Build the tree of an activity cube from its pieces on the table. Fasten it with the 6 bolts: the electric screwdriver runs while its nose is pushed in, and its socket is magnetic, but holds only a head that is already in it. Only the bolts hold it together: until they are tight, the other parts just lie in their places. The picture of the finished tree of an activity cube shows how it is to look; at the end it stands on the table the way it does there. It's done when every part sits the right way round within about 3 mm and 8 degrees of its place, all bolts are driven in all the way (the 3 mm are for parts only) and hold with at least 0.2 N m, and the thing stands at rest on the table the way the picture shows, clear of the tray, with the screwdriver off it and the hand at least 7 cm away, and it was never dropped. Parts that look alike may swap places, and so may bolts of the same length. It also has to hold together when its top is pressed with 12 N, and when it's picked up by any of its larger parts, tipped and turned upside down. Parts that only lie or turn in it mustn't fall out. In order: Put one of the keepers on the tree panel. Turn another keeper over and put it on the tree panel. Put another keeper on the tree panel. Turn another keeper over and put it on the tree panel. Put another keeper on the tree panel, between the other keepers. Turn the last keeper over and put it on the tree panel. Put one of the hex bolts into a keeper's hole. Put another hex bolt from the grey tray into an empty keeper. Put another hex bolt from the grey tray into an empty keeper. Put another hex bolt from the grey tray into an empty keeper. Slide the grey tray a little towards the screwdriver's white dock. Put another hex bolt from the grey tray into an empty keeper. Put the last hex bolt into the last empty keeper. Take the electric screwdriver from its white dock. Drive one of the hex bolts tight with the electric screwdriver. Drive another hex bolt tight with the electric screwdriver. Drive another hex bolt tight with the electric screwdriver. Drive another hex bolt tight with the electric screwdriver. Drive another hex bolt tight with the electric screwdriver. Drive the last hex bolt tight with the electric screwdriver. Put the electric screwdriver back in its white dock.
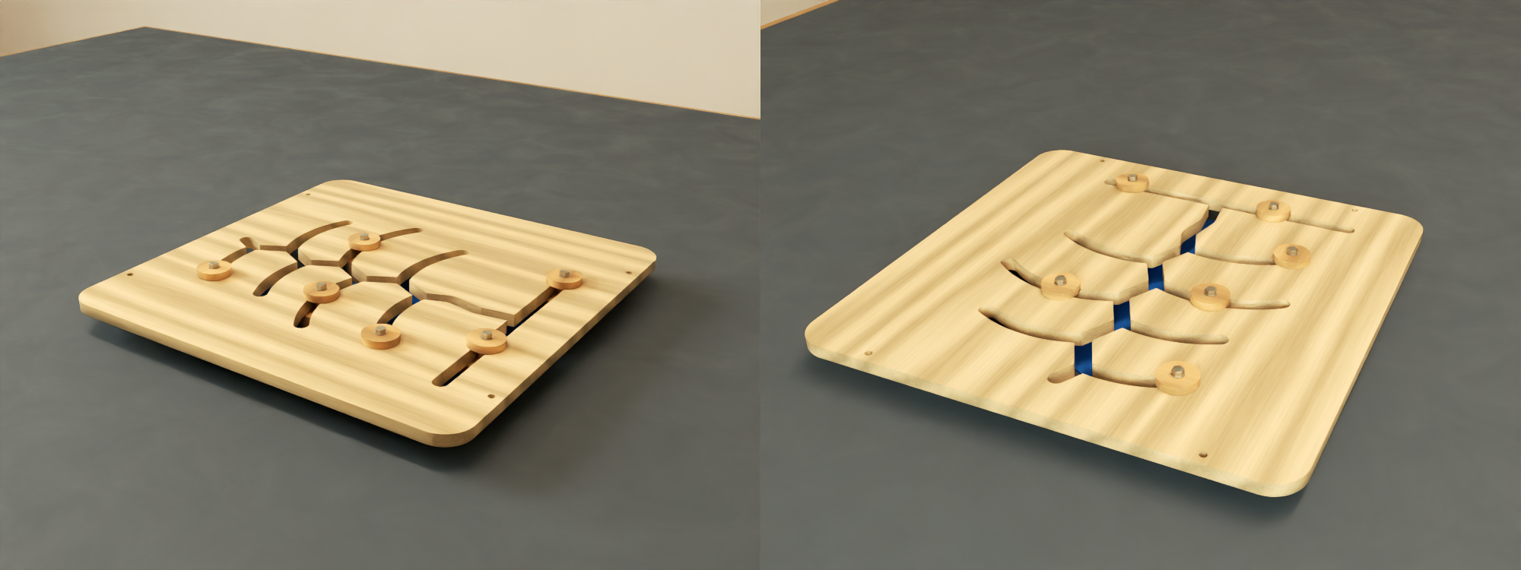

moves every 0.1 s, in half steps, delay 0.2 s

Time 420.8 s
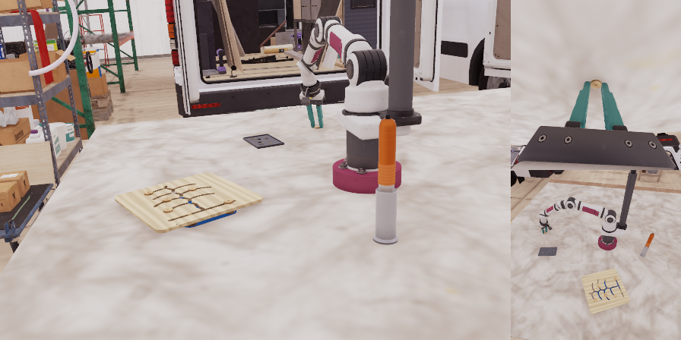C518 R551610708515593534409499542021

R478476458482500509500
R469478440474500512500
R461482422466500516500
R452486408459500518500
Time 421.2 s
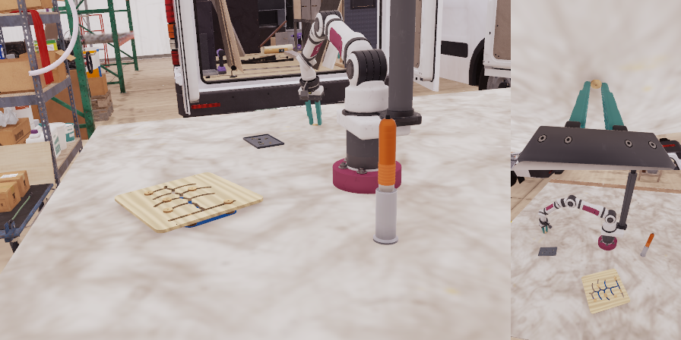C518 R548605701510596526410498543021

R446490400455500519500
R443494394454500521500
R441494393454500521500
R443496394452500523500
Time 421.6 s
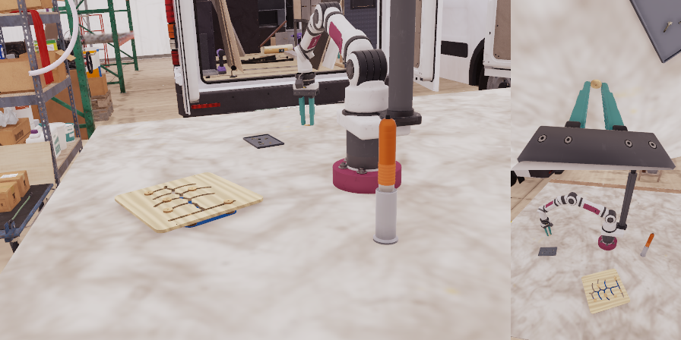C518 R537602682498600497410499543021

R447498395452500523500
R447502395454502521500
R447504395454502521500
R447508395455500522500
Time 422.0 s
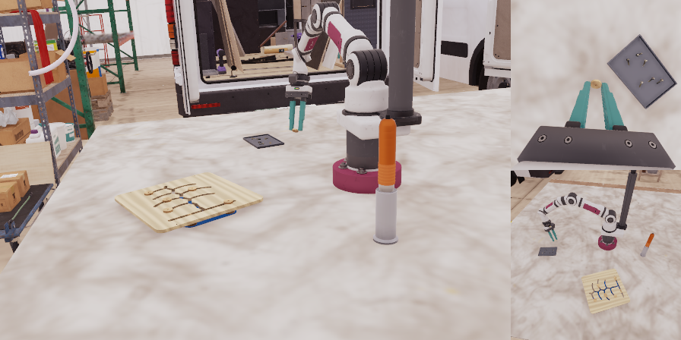C518 R525602659482592465410499544021

R447510398456500521500
R449508399456500521500
R449504405459500521500
R453504413462502517500
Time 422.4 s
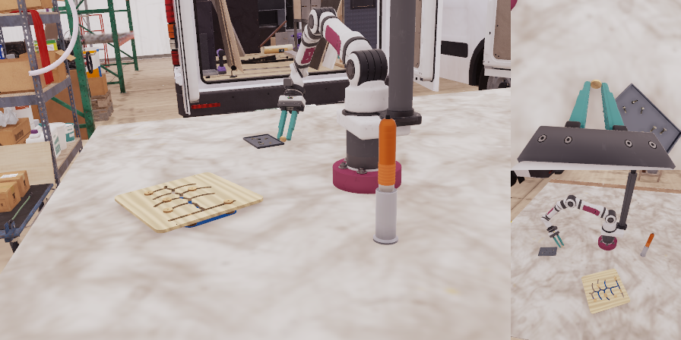C518 R514604637470573439410500544021

R459508424466502516500
R466510432471500515500
R471510444477500512500
R478512458482500509500
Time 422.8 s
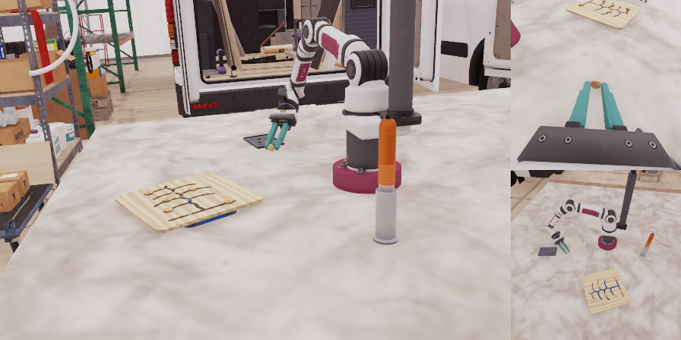C518 R504605620462551423411500545021

R485512471488502505500
R491510482492502504500
R495508490496500502500
hold
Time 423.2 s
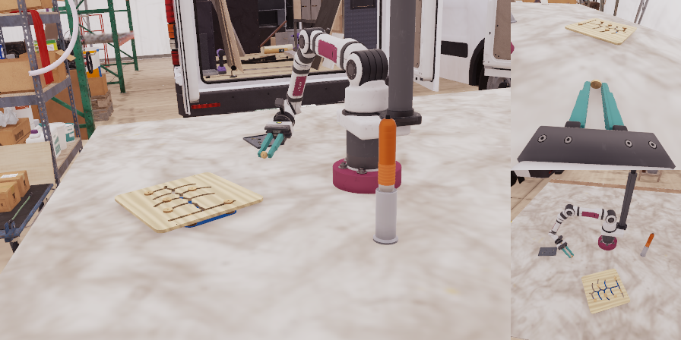C518 R500608611459539418411501545021

R498502499
hold
hold
hold
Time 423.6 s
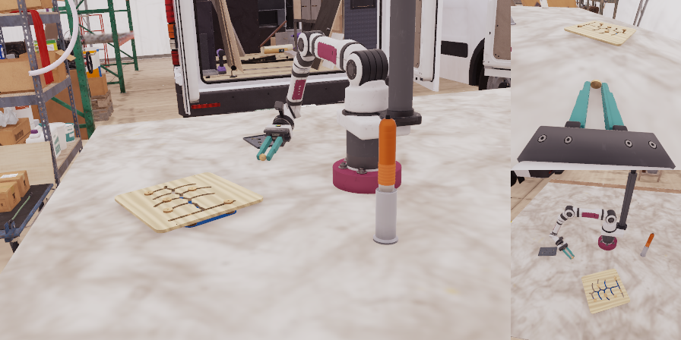C518 R500608611459538417411501545021

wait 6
R500502500
R500504500
R500504500
R500506500
R500506500
R500500500
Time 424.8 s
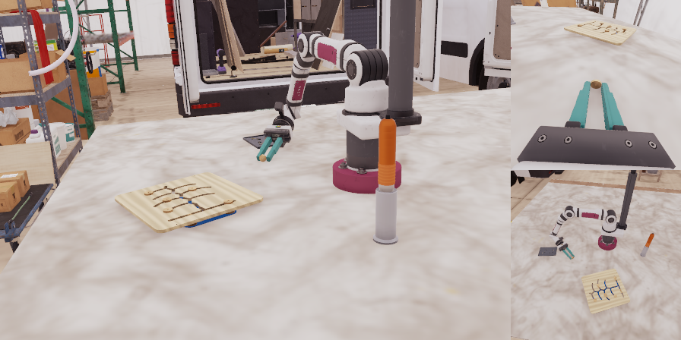C518 R500609611459538417411501545021

hold
hold
hold
hold
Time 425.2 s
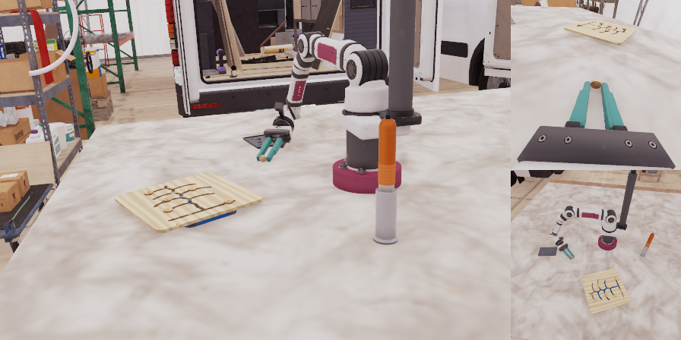C518 R500609611459538417411501545021

hold
hold
hold
R500500500500500500515
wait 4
R500500500503500500500
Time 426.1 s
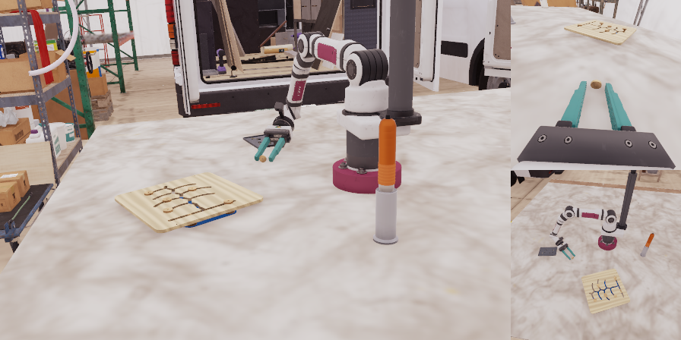C518 R500609611459538417411501545036

R500500500505500497500
R498500499510500495500
R498498499516500493500
R498496499522500490500
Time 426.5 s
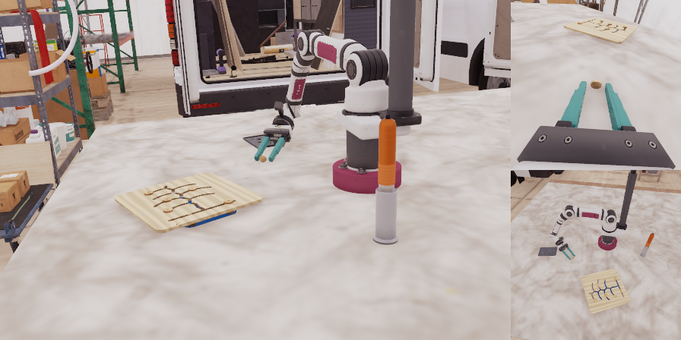C518 R499609610459542419411501545036

R498496499527500486500
R498496499530500486500
R498496499531500485500
R501496498531500485500
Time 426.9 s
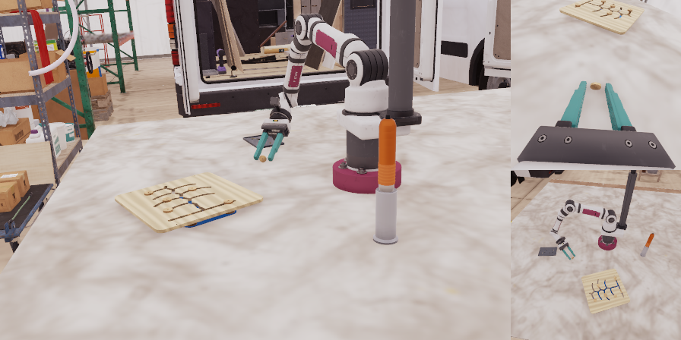C518 R499608610464560429411500545036

R500498497531498485500
R498500499533498483500
R500502500533500483500
R500502500531500485500
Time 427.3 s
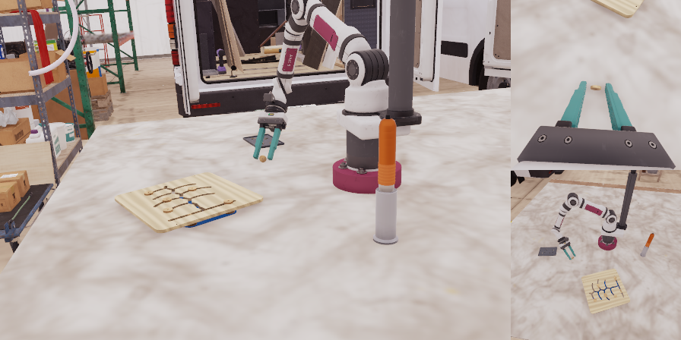C518 R499608609472580446411499545036

R500502500531500485500
R502502501531500485500
R502502501531500485500
R500502500533500483500
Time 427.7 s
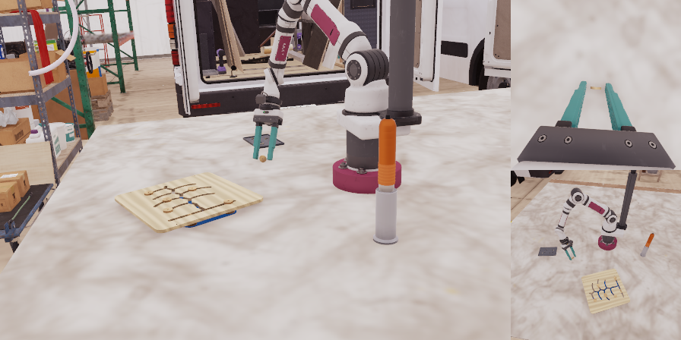C518 R499609609482593467411499545036

R500502500533498483500
R500502500531498485500
R502502501531500485500
R500500500529502485500
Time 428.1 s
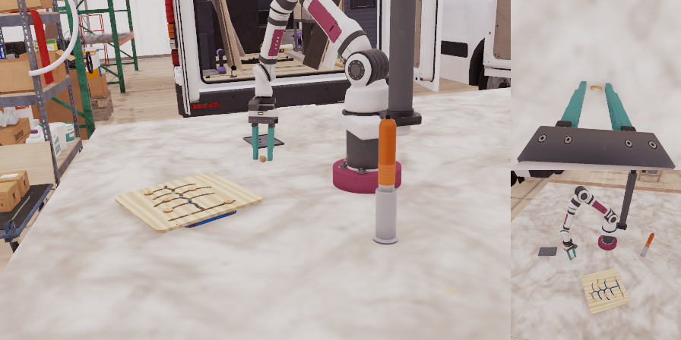C518 R499609609494599490410499544036

R500500500527502486500
R500498500527500486500
R498498499527500486500
R500498500530500486500
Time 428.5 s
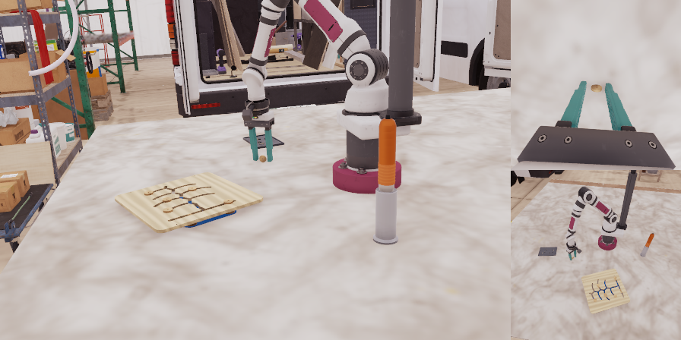C518 R499609609505599512410499544036

R502498501531500485500
R499498502531500485500
R499498502533500486500
R499498502533500486500
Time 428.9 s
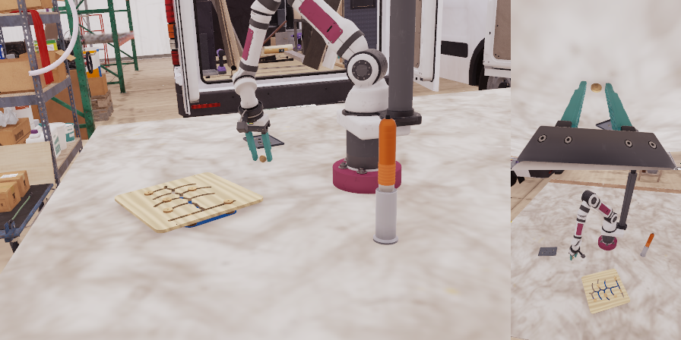C518 R499609609516593534410500544036

R502498501530502486500
R500498500526500488500
R500498500523500488500
R500498500519500490500
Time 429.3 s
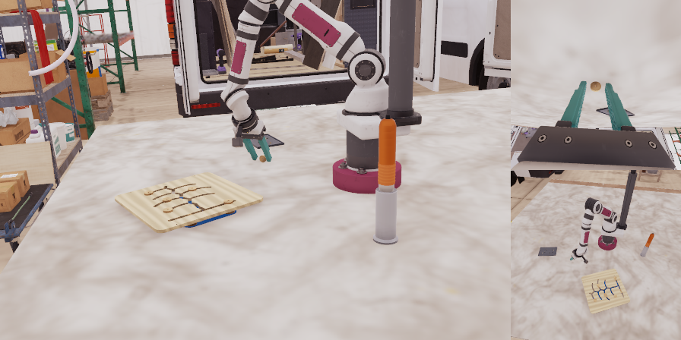C518 R499608609525581554410499544036

R498498499516500493500
R500500500511500496500
R500500500507500498500
R500500500504500498500
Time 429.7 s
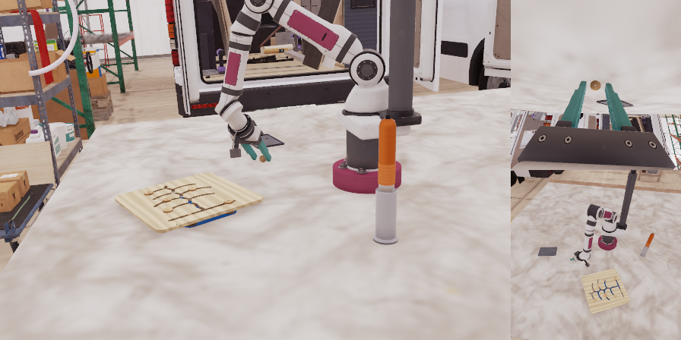C518 R499608609529572563410498544036

R500500500
hold
hold
hold
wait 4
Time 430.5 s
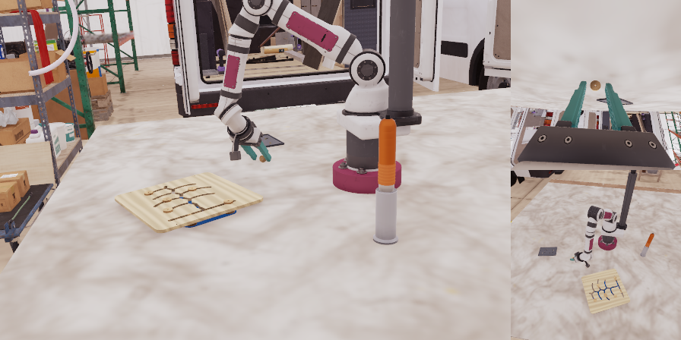C518 R499608609530570564410498544036

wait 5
R500502500
R501506498
R501508498
R501508498
R500510497
R500510497
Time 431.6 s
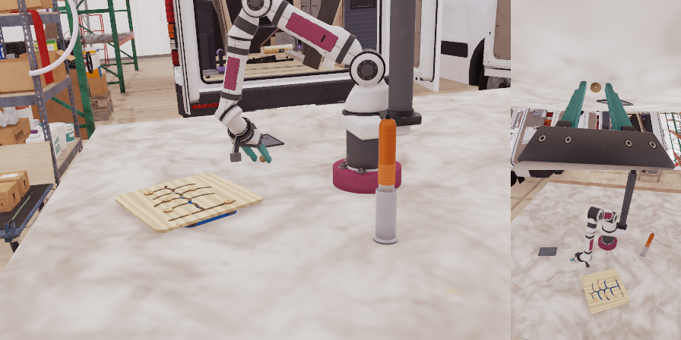C518 R499609609530570564410498544036

R500500500
R500500500499500502500
hold
hold
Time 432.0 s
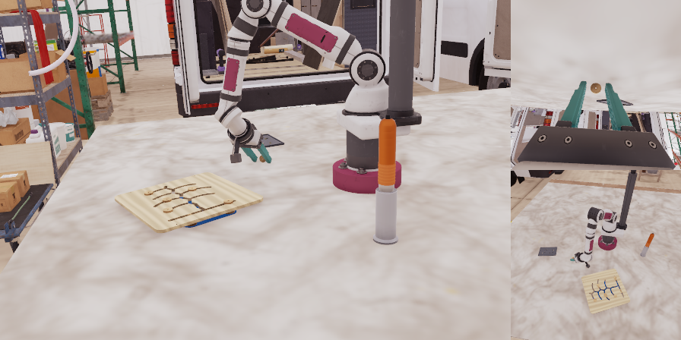C518 R499609609530570565410499544036

hold
R500500500500500500495
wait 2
R500500500500500500495
hold
